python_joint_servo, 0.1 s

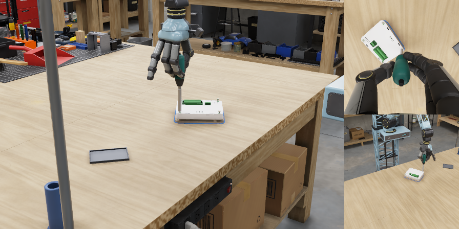R joints -22 36 -19 100 15 46 -92, 728 93 189, -1 -1 -100, 4 100 -1, 22, tips 0 -24 175, 30 12 177, 0 21 177, -30 99 175. Torso joints 499. Camera -187 1253 602, 59 -72 -36, -78 -63 -1
arm.servo_j([-0.389, 0.634, -0.334, 1.754, 0.267, 0.803, -1.605])
arm.gripper.move(0.022)
arm.move_thumb(0.000, -0.024, 0.175)
arm.move_index(0.030, 0.012, 0.177)
arm.move_middle(0.000, 0.021, 0.177)
arm.move_ring(-0.030, 0.099, 0.175)
torso.move(0.499)

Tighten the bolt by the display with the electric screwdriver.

arm.servo_j([-0.387, 0.640, -0.332, 1.755, 0.269, 0.797, -1.606])
arm.gripper.move(0.008)
arm.move_thumb(0.000, 0.003, 0.164)
arm.move_index(0.030, -0.009, 0.167)
arm.move_middle(0.000, -0.005, 0.166)
